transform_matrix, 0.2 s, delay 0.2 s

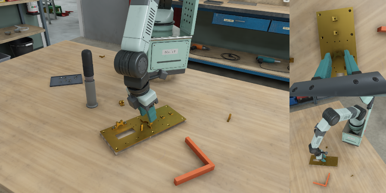R 187 402 58, -31 -13 -94, -37 93 0, 35. Camera 400 960 506, -28 -80 -53, -95 31 4
matrix: -0.873 -0.373 -0.313 0.187 -0.351 0.928 -0.129 0.402 0.339 -0.003 -0.941 0.058; gripper: 0.035

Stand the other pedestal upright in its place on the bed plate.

matrix: -0.909 -0.373 0.184 0.182 -0.368 0.928 0.063 0.398 -0.194 -0.010 -0.981 0.059
